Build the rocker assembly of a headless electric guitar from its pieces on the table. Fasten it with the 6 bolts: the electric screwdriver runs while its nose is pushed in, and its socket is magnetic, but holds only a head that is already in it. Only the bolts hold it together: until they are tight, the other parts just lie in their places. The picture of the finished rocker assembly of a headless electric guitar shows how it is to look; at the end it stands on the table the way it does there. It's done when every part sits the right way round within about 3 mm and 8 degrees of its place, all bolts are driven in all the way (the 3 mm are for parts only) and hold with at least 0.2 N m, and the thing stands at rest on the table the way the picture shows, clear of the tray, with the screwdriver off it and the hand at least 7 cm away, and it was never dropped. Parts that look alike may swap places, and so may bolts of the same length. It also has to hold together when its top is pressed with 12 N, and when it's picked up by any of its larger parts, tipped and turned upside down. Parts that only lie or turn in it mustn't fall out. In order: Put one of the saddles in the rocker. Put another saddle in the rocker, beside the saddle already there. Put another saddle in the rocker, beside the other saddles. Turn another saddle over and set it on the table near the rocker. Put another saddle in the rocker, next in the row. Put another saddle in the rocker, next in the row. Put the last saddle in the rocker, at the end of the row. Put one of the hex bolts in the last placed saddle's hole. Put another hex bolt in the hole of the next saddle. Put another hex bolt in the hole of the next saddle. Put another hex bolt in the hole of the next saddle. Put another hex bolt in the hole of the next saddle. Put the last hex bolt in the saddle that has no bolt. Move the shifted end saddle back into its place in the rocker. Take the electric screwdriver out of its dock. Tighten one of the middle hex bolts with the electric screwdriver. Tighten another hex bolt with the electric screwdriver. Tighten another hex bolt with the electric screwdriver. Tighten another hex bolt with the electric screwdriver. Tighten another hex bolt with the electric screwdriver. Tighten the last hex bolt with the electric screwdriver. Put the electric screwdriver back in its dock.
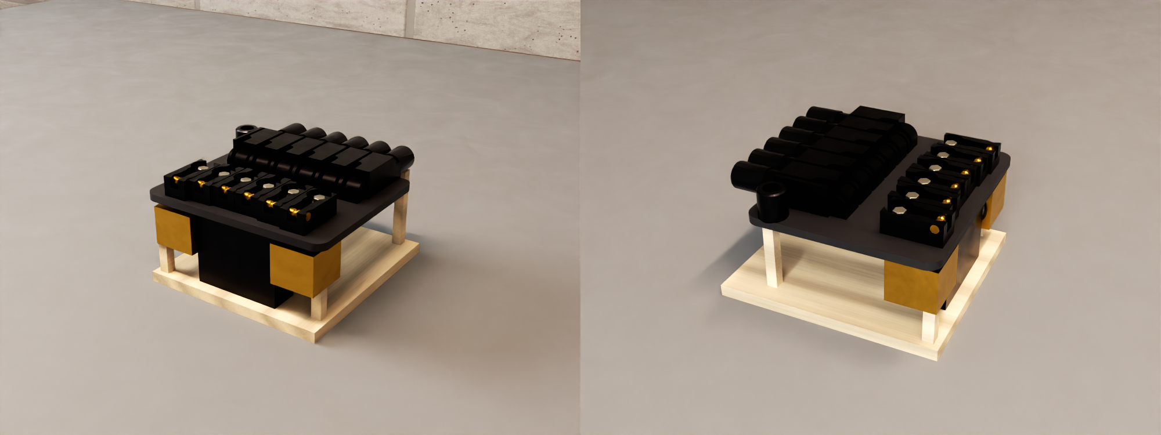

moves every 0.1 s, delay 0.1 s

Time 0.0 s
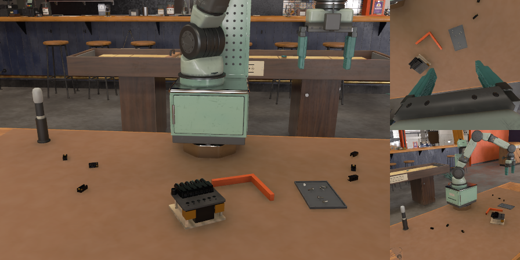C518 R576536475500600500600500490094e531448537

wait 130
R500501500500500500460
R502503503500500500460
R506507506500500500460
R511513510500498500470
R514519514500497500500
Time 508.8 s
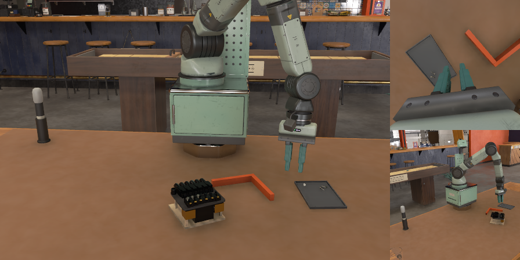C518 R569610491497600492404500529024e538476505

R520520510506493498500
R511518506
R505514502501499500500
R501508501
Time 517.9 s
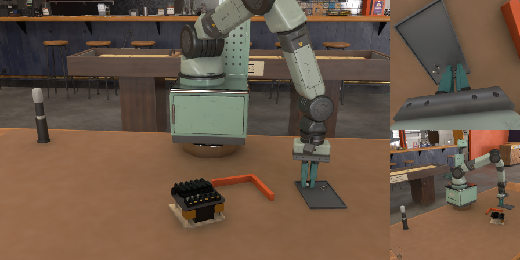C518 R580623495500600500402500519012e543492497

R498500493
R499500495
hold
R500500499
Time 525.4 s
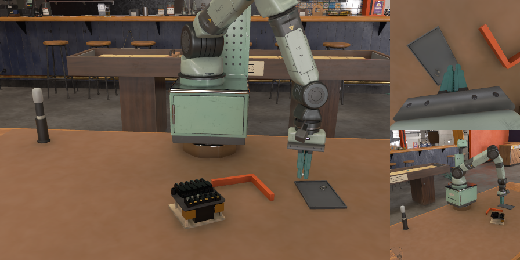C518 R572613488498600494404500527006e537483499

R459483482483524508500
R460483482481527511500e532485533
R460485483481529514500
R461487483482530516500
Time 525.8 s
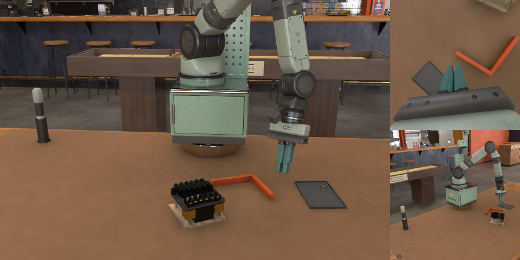C518 R556606481481595474419500558006e546473512

R461488484483530518500
R461488483485531520500
R462488483487531522500
R463489484490530523500
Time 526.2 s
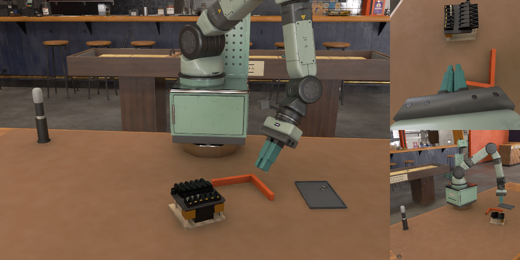C518 R540600474447579469450500587006e554476514

R464490484492531523500
R465490484495531524500
R467491483498530524500
R468492482500529523500
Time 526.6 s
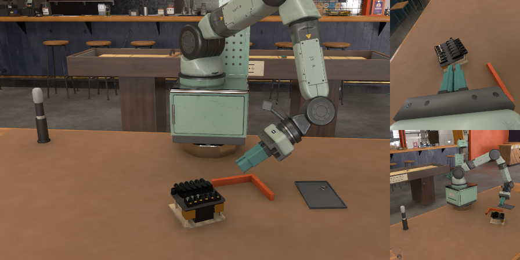C518 R524596466414550498497500600006e556495504

R468495482502526521500
R467497481503522518500
R469500481503517514500
R472504483503512509500
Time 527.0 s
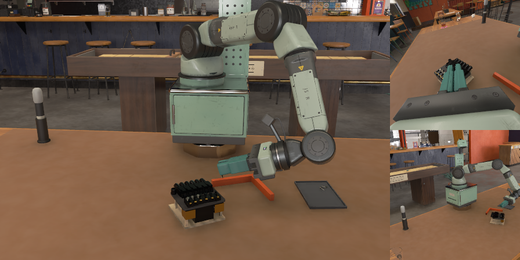C518 R511594459408527528529500596006e550516493

R476508486502507506500
R484512490501503503500
R491513494501501502500
R495512497
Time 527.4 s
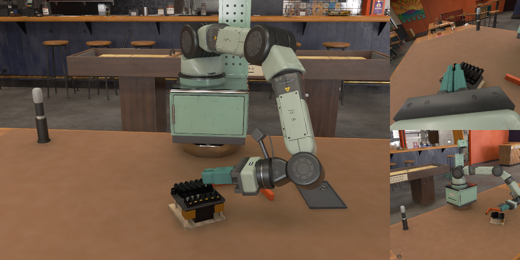C518 R504597454409521535536500593006e546525489

R498509499500500500500
hold
hold
hold
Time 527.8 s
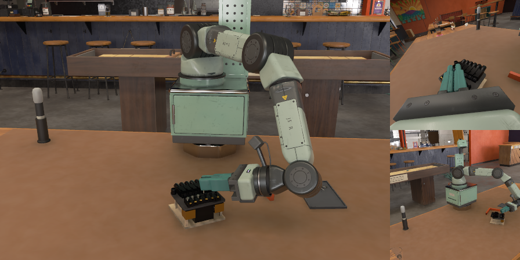C518 R503600454409521535536500593006e544530489

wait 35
R500501500
R500502500
R500504500
R500506500
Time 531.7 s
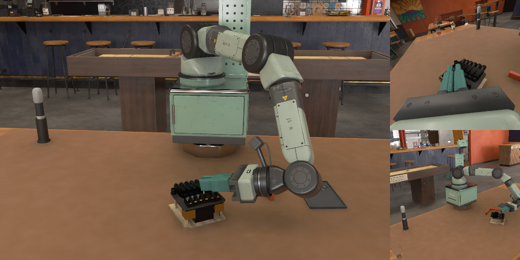C518 R504601454409521535536500593006e545530489

R500506500
R500505501
R500503500
R500503500
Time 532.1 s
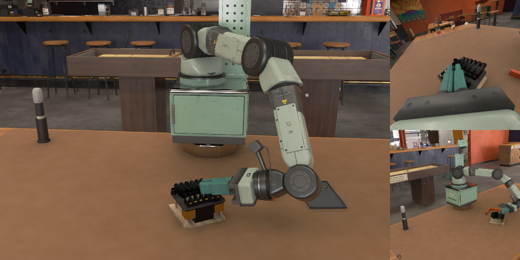C518 R503603454409521535536500593006e544532489

R500502500
hold
hold
hold
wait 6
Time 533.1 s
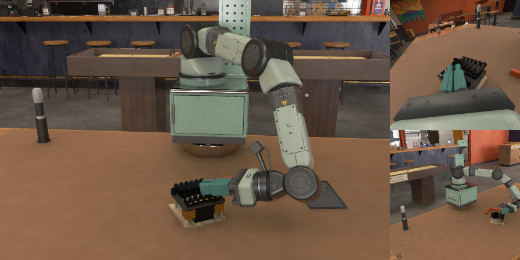C518 R504603454409520535536500593006e544533489

R501501501
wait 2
R500500501
R499500501
hold
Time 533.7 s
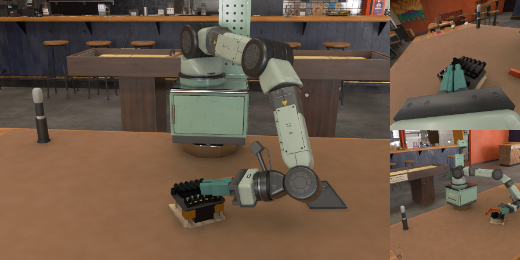C518 R504604454409521535536500593006e544533489

R499501500
hold
R499501499
R500501499
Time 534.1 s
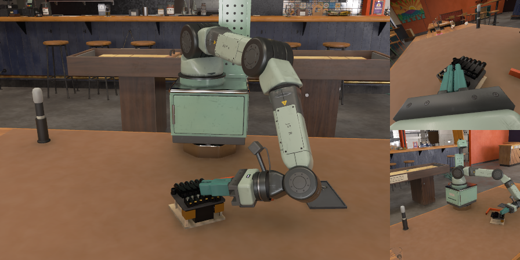C518 R503604454409521535536500593006e544533489

R501501499
R501501499
hold
hold
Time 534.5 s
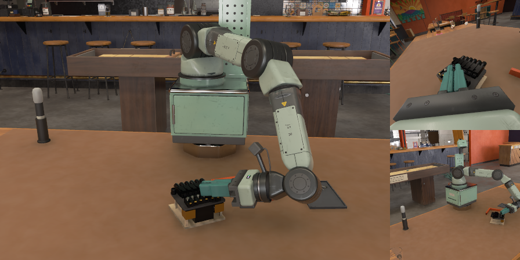C518 R504604454409521535536500593006e544534489

R500501500
hold
hold
hold
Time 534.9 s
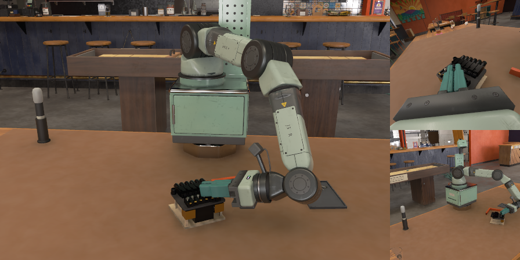C518 R504605454409521535536500593006e544534489

hold
hold
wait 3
R499499500
hold
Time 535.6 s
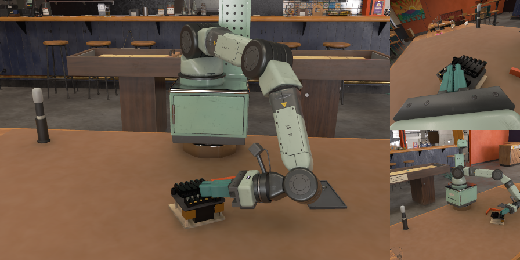C518 R503604454409521535536500593006e544534489

R499499499500500500515
hold
hold
hold
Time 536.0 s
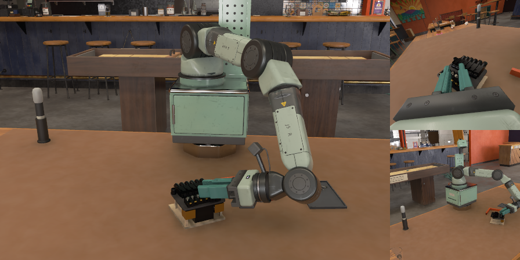C518 R503604454409521535536500593021e544534489

hold
hold
hold
hold
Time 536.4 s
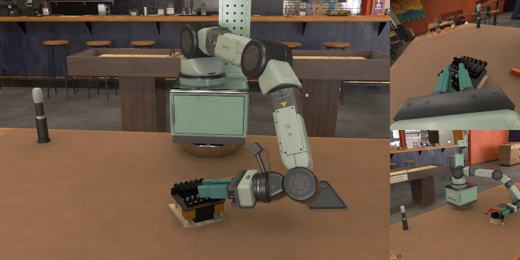C518 R503604454409521535536500593021e544534489

hold
hold
hold
hold
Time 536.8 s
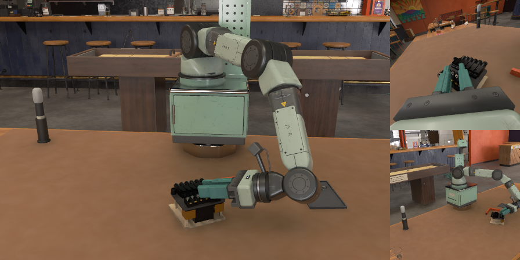C518 R503604454409521535536500593021e544534489

hold
hold
hold
hold
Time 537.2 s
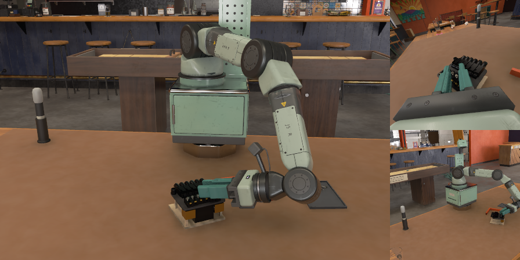C518 R503604454409521535536500593021e544534489

hold
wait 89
R500500500500500500511
R500496500
R501491501500500500513
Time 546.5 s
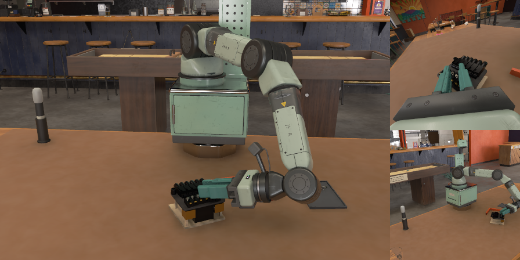C518 R503604454409521535536500593026e544533489

R504485502
R509483503499499499500
R518485507499498497500
R528490511498496494500
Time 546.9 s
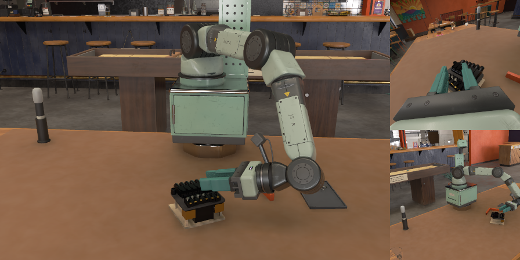C518 R506598455409522534535500594034e546528489

R537496515497493490500
R543499517495490485500
R546503518495486480500
R545505518495484477500
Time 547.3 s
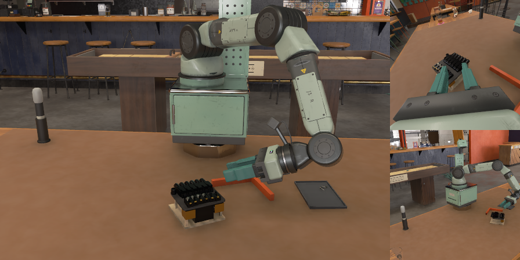C518 R523597462411542519521500598034e555509497

R544507518497483475500
R545508518498483474500
R545509518499483474500
R547509519501482473500
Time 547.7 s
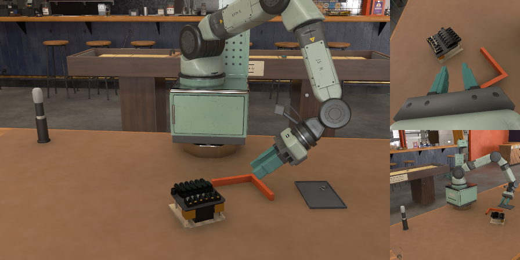C518 R539600469426567500500500600034e556494504

R546509518503482473500
R545508518505483473500
R545509518506483474500
R546510519508482474500
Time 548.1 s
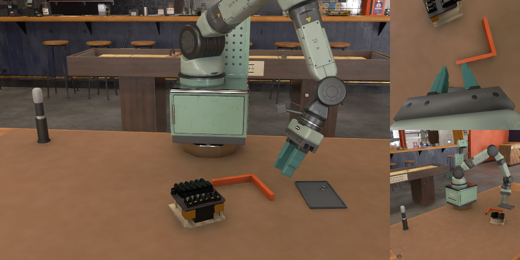C518 R560604477462592489472500596034e551479509

R547512519509483476500
R546513518510484478500
R542515516508487483500
R537517513506491488500
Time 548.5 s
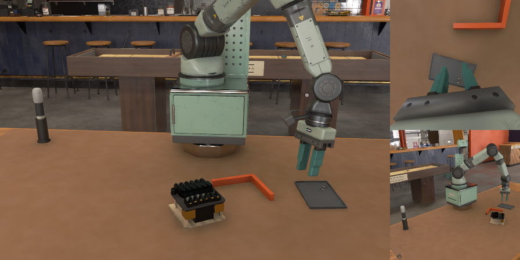C518 R579609485493600496451500587034e545481505

R527519510504495493500
R518519507503498496500
R510517505
R504513502
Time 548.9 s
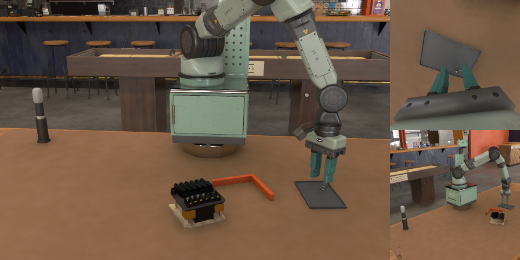C518 R587617488500600500447500585034e547488501

R500507500
hold
hold
R500500500
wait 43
R500501500500499500488
R500503500
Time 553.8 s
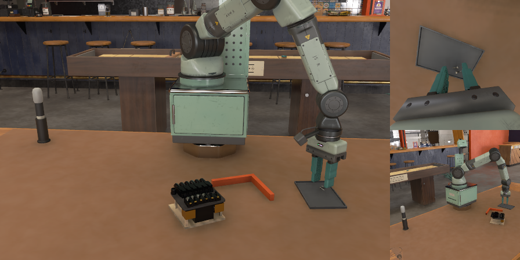C518 R587618488500600500447500585034e548489501

R500506500
R500509499
R500510499
R500508500
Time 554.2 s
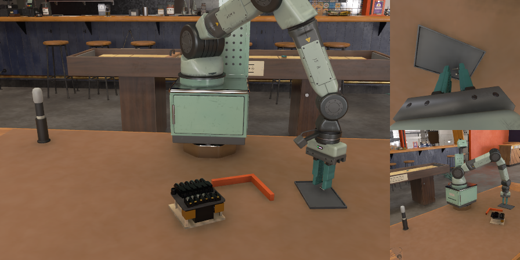C518 R587621488500600500446500584022e549491501

R500505501
R500503501
R500502500
hold
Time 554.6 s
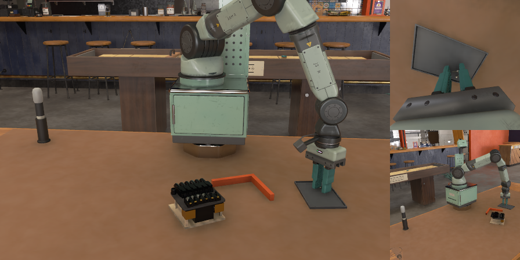C518 R587623488500600500446500584022e550493500

hold
R500500500500500500478
hold
hold
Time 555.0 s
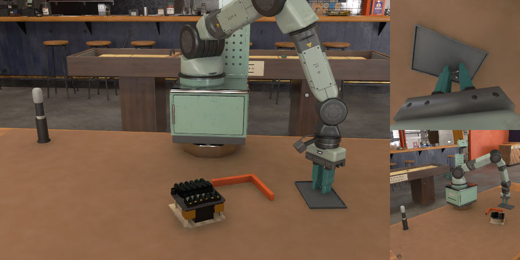C518 R587623488500600500446500584016e550493500

hold
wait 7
R500498500
R500495500
R498494499
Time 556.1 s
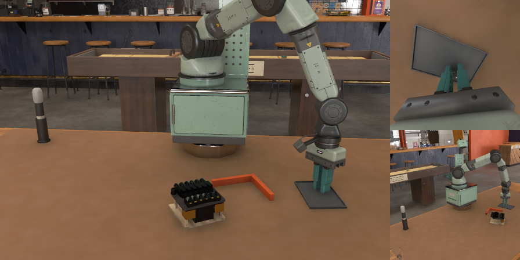C518 R587623488500600500446500584015e550493500

R495495498
R494499497
R496504497
R498507499
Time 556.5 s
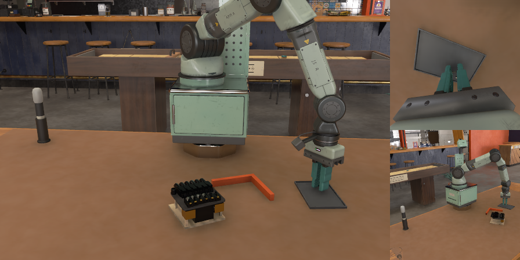C518 R586622487500600500446500584015e548492500

hold
R500502500
hold
R500500500500500500514
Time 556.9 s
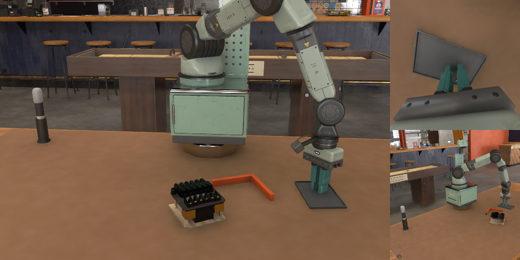C518 R585623487500600500446500584015e549493500

R500500500500500500507
hold
hold
hold
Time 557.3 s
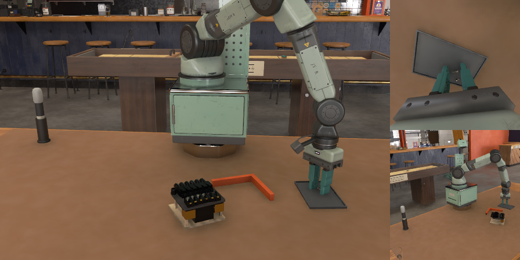C518 R585623487500600500446500584022e549493500

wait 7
R500499500500500500505
R500496500500501500500
R500493501500503500500
R500492501500514500497
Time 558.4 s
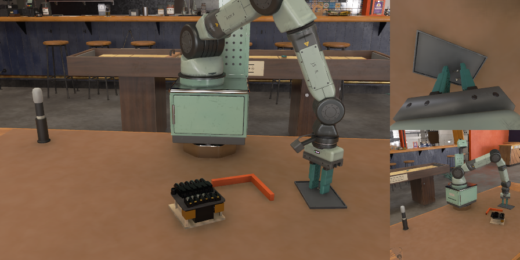C518 R585622487500600500447500585027e549492500

R500494501500527500500
R500495501500539500500
R500496502500546500500
R500497502500548500500
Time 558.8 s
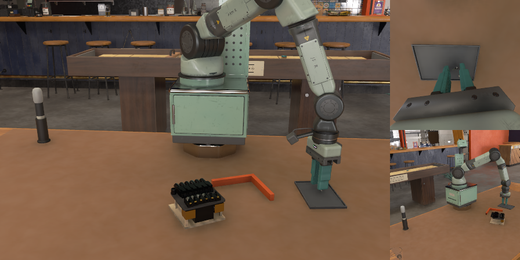C518 R585620488500600500486500599024e551489503

R500497503500548500500
R500497503500548500500
R500498504500545500500
R500500504500540500500
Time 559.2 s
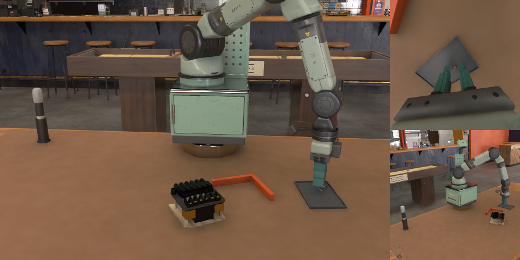C518 R585619489500600500551500586024e556486508

R500500503500534500500
R499500503500523500500
R500500503500514500500
R500500502500507500500
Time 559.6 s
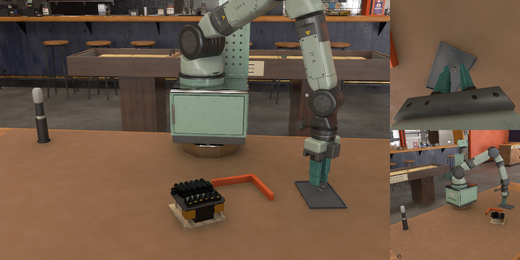C518 R585619491500600500582500557024e559486512

hold
R500500500
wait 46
R499501501500500500488
R498502501500501500500
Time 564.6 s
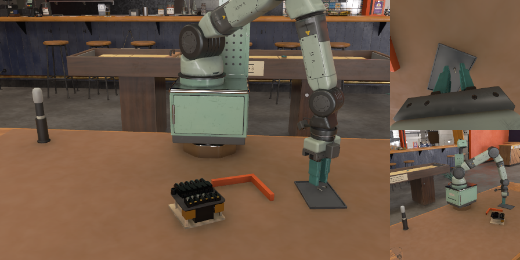C518 R585619491500600500584500554024e560485512

R497505502
R498508502500502500500
R498510501
R499508500
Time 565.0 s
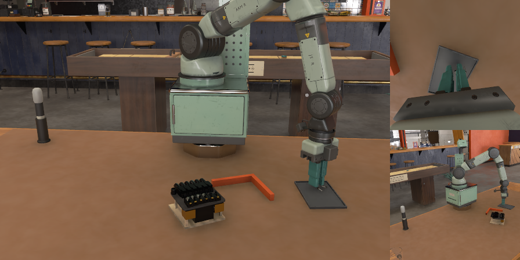C518 R584621492500600500585500552012e560487512

R499506500
hold
R500502500
hold
